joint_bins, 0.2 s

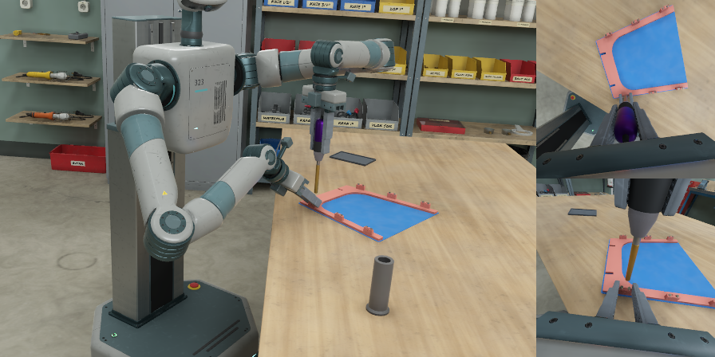R joints 46 31 -69 135 -138 62 21, 447 80 28, 25 75 -61, 95 -32 0, 28. L joints 102 29 -84 125 -75 95 -12, 451 89 186, 1 2 -100, 95 -32 0, 34. Torso joints 580. Base. Camera 1167 -1331 632, -50 80 -33, 84 54 6

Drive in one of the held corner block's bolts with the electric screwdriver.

128 128 128 128 128 128 128 1 127 127 127 127 127 128 128 0 128 128 128 128
